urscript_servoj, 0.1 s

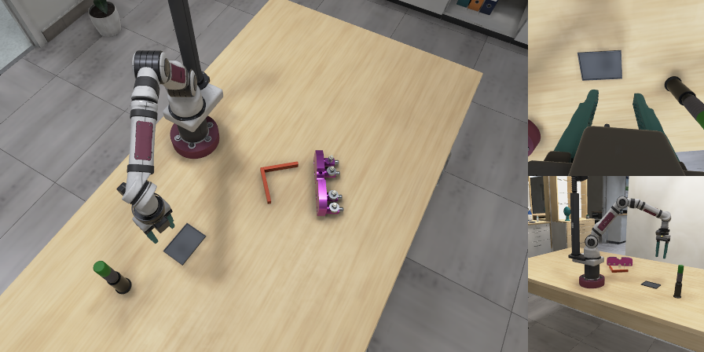R joints 60 31 81 -27 84 -71, 210 -388 211, -6 2 -100, -22 -98 -1, 44. Camera 629 -577 1158, -25 43 -87, 86 51 0
servoj([1.0508, 0.5458, 1.4107, -0.4680, 1.4645, -1.2386])
rq_move(113)

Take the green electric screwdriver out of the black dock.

servoj([1.1776, 0.5826, 1.3161, -0.4015, 1.4468, -1.2179])
